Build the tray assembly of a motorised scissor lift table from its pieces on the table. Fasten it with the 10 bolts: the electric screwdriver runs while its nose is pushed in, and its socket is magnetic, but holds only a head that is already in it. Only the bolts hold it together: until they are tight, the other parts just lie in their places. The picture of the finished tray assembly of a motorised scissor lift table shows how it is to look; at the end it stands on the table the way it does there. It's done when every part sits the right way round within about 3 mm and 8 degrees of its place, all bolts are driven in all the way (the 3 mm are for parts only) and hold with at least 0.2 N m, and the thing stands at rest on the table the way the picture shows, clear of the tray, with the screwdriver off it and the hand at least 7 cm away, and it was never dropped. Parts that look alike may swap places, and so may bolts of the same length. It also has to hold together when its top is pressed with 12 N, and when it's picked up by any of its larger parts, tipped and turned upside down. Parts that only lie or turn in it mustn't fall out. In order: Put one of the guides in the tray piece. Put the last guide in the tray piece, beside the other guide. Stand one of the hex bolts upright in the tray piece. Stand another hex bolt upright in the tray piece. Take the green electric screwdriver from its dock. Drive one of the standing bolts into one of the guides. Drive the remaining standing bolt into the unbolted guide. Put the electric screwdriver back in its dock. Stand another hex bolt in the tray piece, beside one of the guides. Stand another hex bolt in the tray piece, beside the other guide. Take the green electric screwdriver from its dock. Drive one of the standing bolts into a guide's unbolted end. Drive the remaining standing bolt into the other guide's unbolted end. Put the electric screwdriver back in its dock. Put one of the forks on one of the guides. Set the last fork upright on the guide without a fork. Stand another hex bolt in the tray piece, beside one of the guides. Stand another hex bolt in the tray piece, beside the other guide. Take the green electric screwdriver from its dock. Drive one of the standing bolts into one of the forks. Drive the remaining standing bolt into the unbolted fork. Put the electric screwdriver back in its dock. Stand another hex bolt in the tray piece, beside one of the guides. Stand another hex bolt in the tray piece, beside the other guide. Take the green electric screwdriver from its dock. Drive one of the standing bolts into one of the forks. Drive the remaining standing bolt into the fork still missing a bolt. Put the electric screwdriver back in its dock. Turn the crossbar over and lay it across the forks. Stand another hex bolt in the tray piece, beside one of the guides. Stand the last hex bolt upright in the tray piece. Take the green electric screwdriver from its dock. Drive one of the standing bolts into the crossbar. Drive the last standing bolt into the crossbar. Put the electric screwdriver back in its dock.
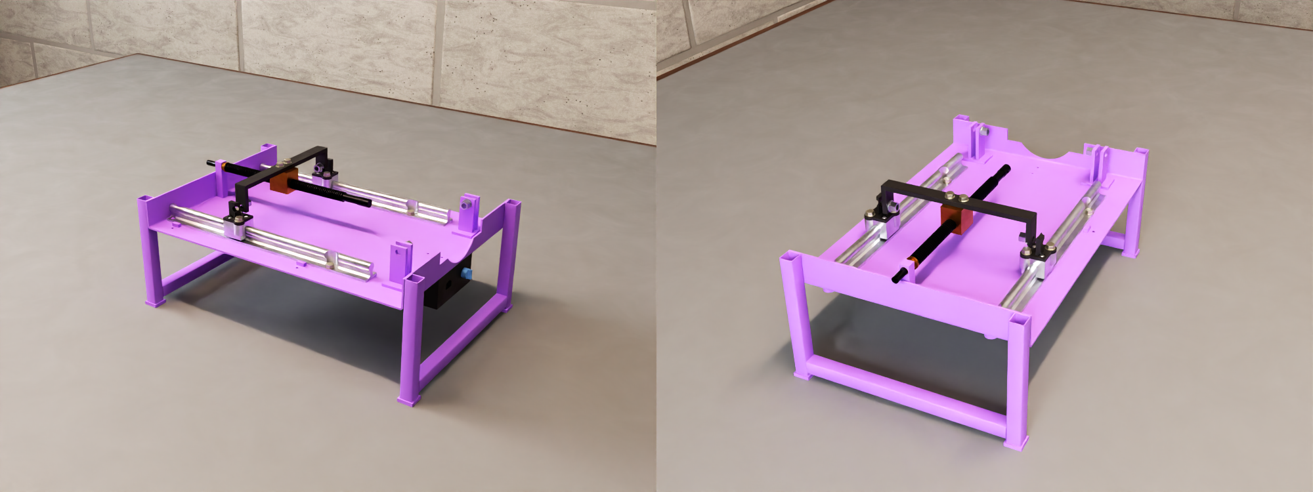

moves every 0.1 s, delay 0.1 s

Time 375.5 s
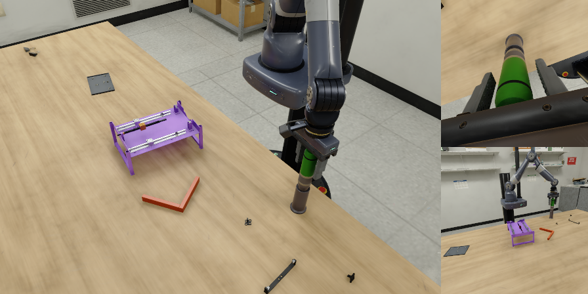C543 R561671414500600500451500587052e559551471

R500500501500500500460
R500500501500500500461
hold
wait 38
R499498501
R499494501
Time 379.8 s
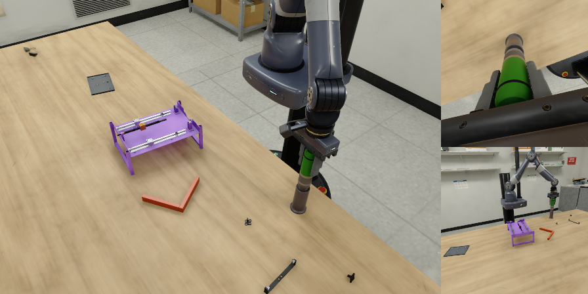C543 R561671414500600500451500587037e559551471

R499485501
R500473501
R500462501
R500457501
R498457502
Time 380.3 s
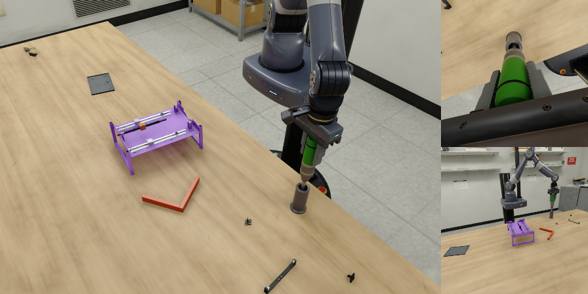C543 R560657414500600500451500587037e559544479

R496460503
R491470508
R485483514
R477493523
R471496529
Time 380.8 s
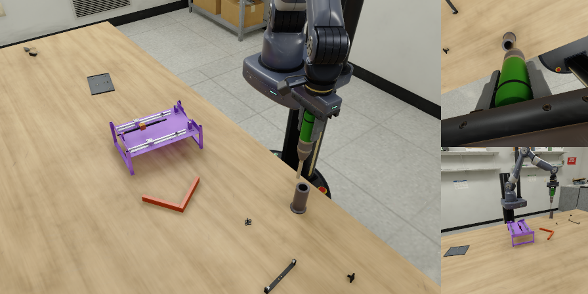C543 R554644420500600500450500587037e556537489

R466497534
R463497535
R463497535
R464497534
R463497534
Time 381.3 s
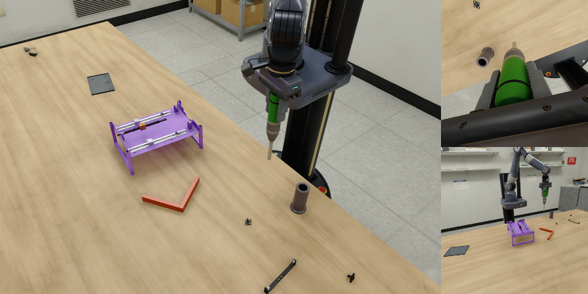C543 R535643438501600500451500587037e550531502

R460497536
R459497537
R461496535
R462497535
R461498536
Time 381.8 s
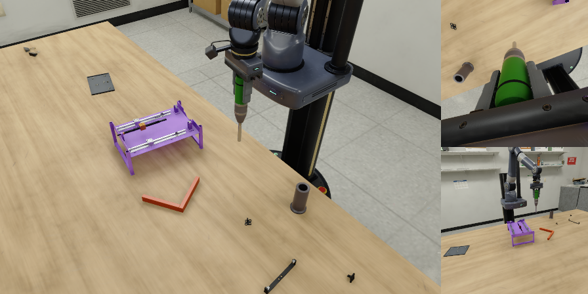C543 R513642458501600500451501587037e545528513

R462499536
R463499536
R464499536
R463498536
R462497536
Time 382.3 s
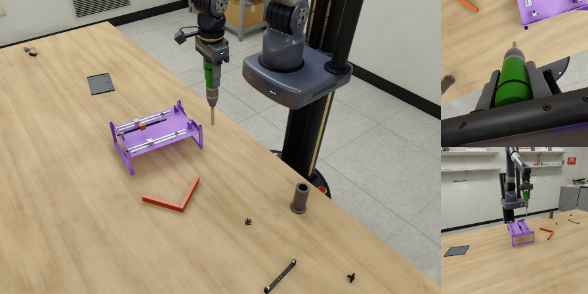C543 R493642477501600500451501587037e540528520

R461497537
R462498536
R463499536
R464499533
R465498530
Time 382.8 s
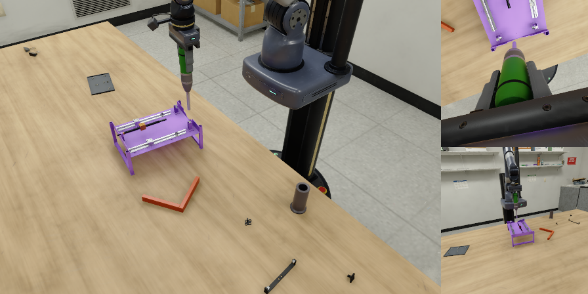C543 R473642497501600500451501587037e532529524

R472498524
R483498516
R491498508
R496498503
R499498501
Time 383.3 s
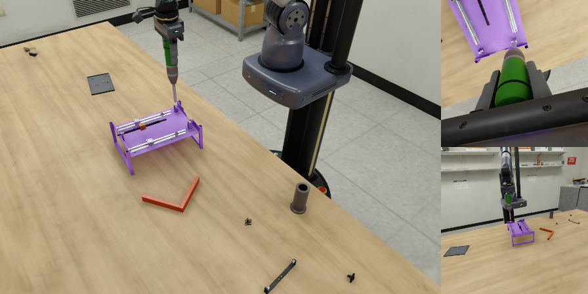C543 R464642505501600500450500587037e527530525

hold
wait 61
R501500501
R502501501
R502503501
R502504502
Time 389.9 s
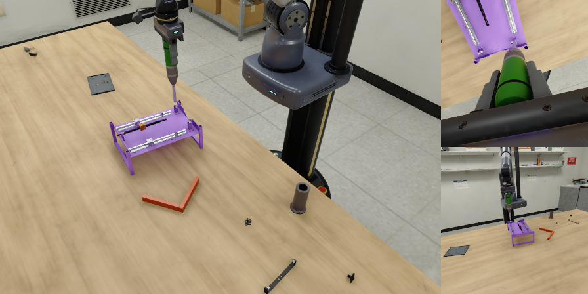C543 R465643505501600500451500587037e527531525

R501504502
R501504501
R501503501
R501503501
R500502500
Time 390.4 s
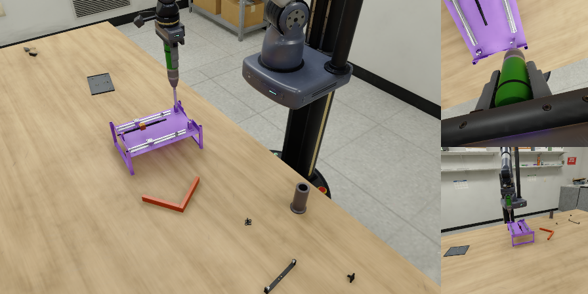C543 R465646506501600500451500587037e525531525

R500502500
R500502500
R500502500
R500502500
hold
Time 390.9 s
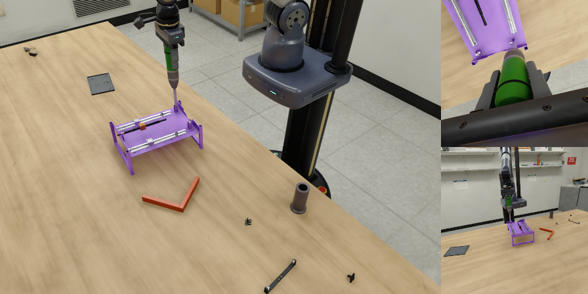C543 R465647505501600500451500587037e524532524

hold
hold
hold
hold
R501501501
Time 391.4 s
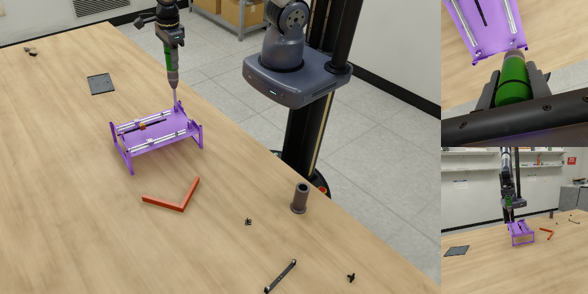C543 R465647505501600500450500587037e525532525

hold
hold
R500501501
R500499501
R501497501
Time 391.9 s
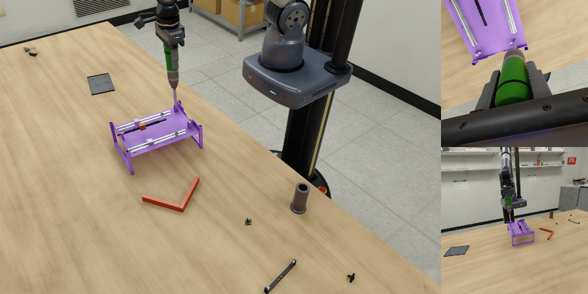C543 R465647505501600500450500587037e525531525

R501492500
R501485500
R501481501
R500482501
R500488500
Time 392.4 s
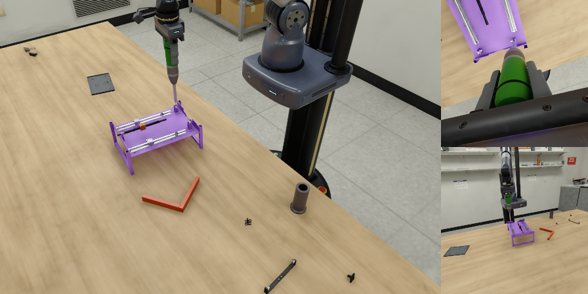C543 R465641506501600500451500587037e529530526

R500495500
hold
R500498501
hold
hold
hold
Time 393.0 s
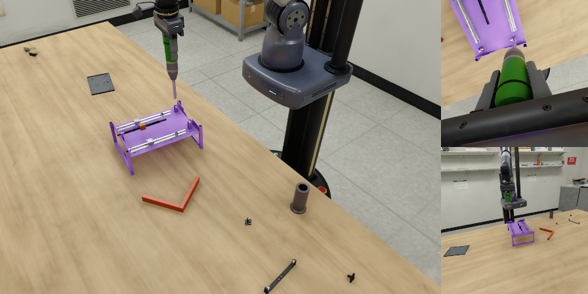C543 R465639505501600500451500587037e529530526

hold
hold
hold
hold
hold
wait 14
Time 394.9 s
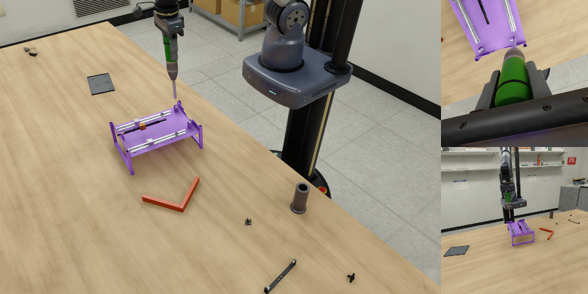C543 R465639505501600500451500587037e529530526

hold
hold
hold
hold
hold
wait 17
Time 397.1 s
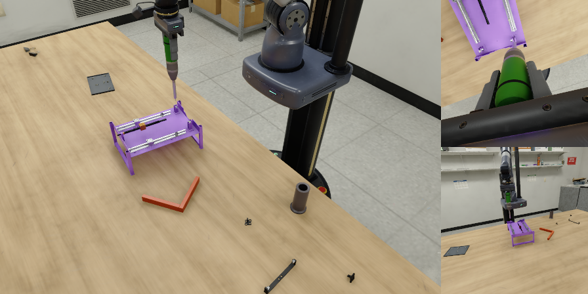C543 R465639505501600500451500587037e529530526

hold
hold
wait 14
R499498499
R496497498
R488497494
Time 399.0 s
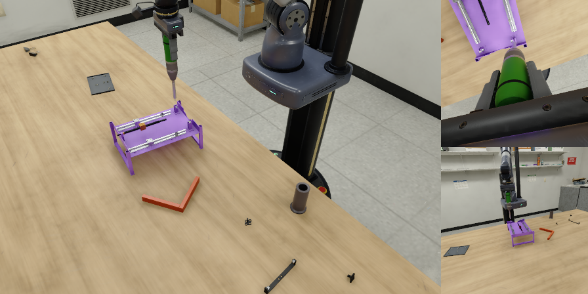C543 R464638505501600500451500587037e529530526

R479497490
R469497485
R463498481
R459501479
R457505478
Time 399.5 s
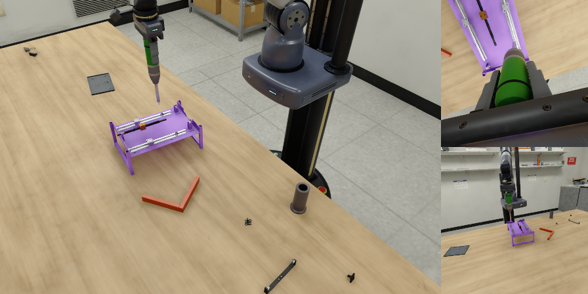C543 R446638496501600500451500587037e515537520

R457508479
R458509479
R461510480
R463511480
R472512485
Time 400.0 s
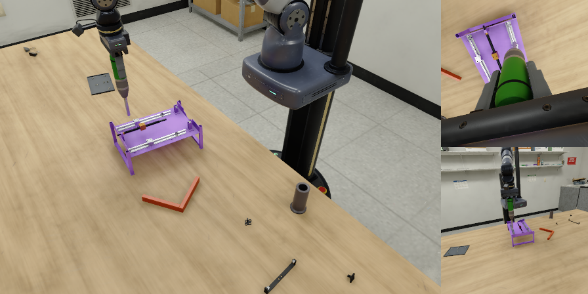C543 R423645485501600500451500587037e496553512

R483512491
R492508496
R498504499
hold
hold
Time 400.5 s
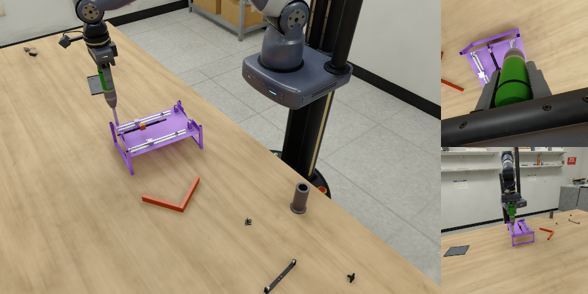C543 R418650482501600500451500587037e491558510

hold
hold
hold
hold
hold
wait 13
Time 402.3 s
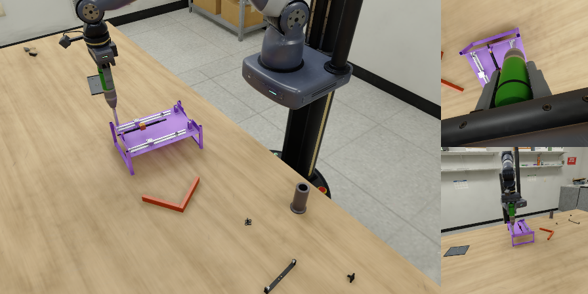C543 R418650482501600500451500587037e491558510

hold
hold
hold
hold
hold
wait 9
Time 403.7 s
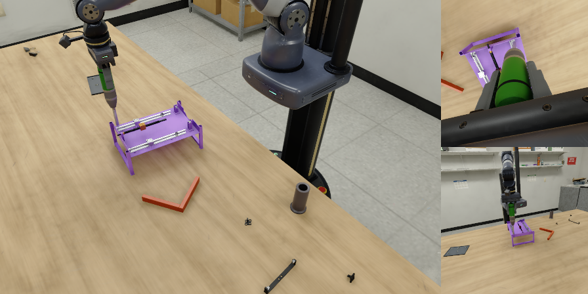C543 R418650482501600500451500587037e491558510

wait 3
R500499500
R501500500
R501500500
R501500501
R501501501
R501502501
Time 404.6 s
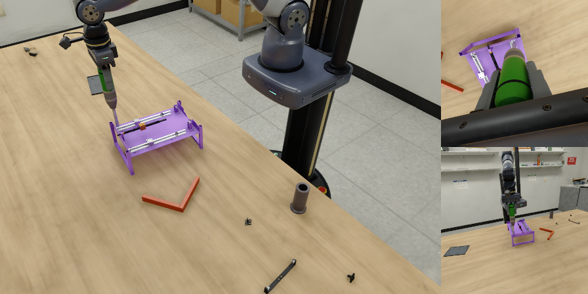C543 R418651482501600500451500587037e491559510

R501502501
R501502501
R501502501
R501501501
R501498501
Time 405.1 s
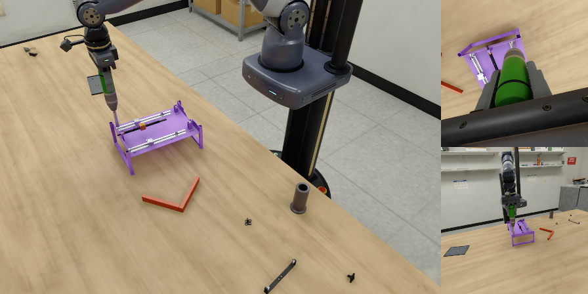C543 R418652482501600500451501587037e491559510

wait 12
R501499500
R500500500
R500501501
R501502501
R501503501
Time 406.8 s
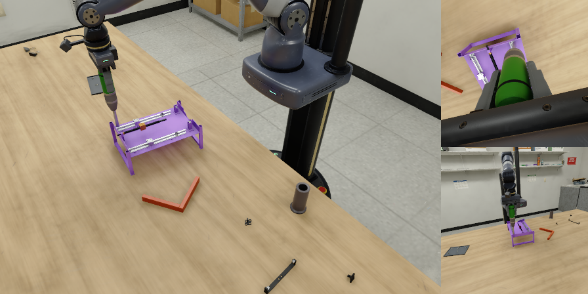C543 R418653482501600500451501587037e490560510

R501503500
hold
hold
R500502501
hold
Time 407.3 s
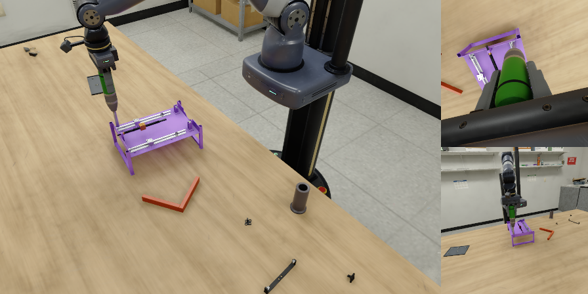C543 R418653482501600500451500587037e490560509

hold
R501502500
hold
hold
hold
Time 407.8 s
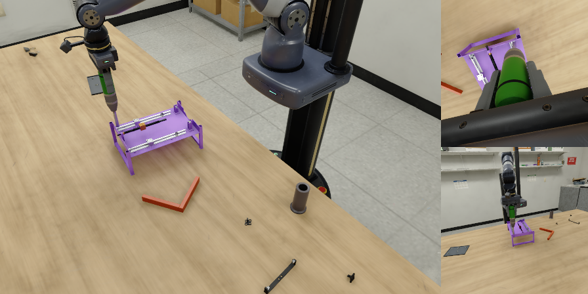C543 R418653482501600500451500587037e490560509

R500502501
hold
hold
R501502501
hold
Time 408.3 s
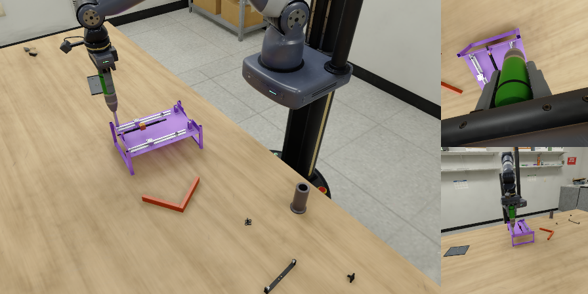C543 R418653482501600500451501587037e490560509

hold
hold
R501502501
hold
hold
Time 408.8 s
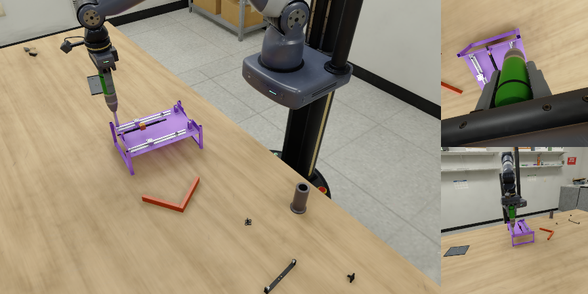C543 R418654482501600500451501587037e490560510

hold
R501503500
hold
hold
hold
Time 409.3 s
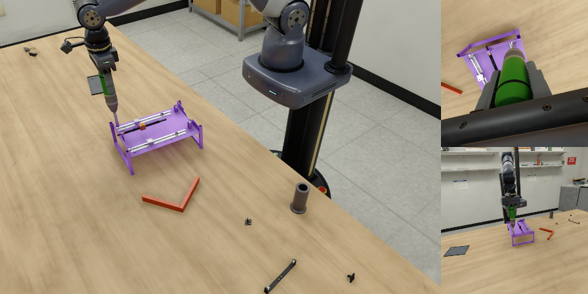C543 R418654482501600500451500587037e490560509

R501503501
hold
hold
hold
R500503501
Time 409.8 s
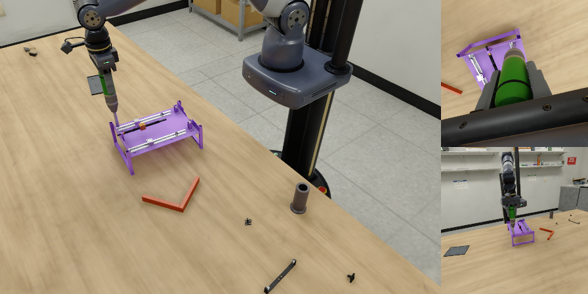C543 R418654482501600500451500587037e490560509

hold
hold
hold
hold
hold
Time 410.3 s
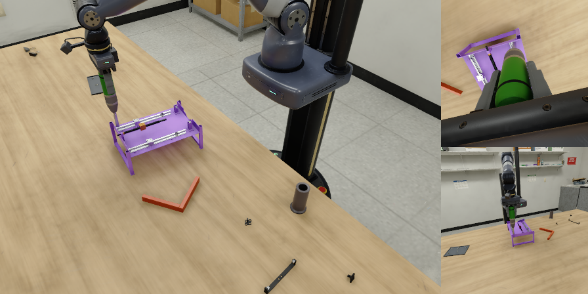C543 R418654482501600500451501587037e490560509

hold
R501503500
hold
hold
hold
